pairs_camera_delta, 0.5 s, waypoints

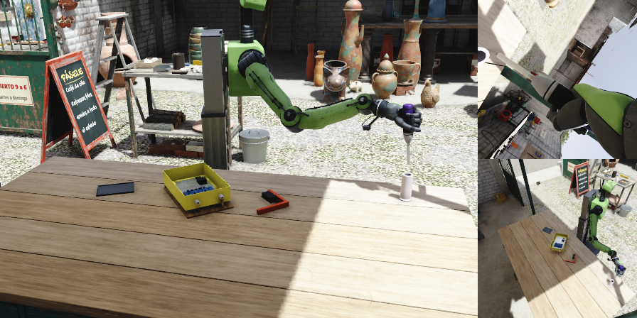R 624 -114 1703, 26 43 -87, 96 -5 26, 0, tips 35 62 104, 20 36 73, 5 35 72, -9 31 68. Base. Camera 1590, -3 -93 -37

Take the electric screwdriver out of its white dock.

position x=+0 y=+0 z=+2 rotation rx=+0.5 ry=-0.3 rz=+0.1 thumb thumb_x=-2 thumb_y=+12 thumb_z=-7 index index_x=+0 index_y=+7 index_z=-21 middle middle_x=+0 middle_y=+5 middle_z=-21 ring ring_x=-1 ring_y=+8 ring_z=-22 | base forward=+0 left=+0 turn_left=+0.0
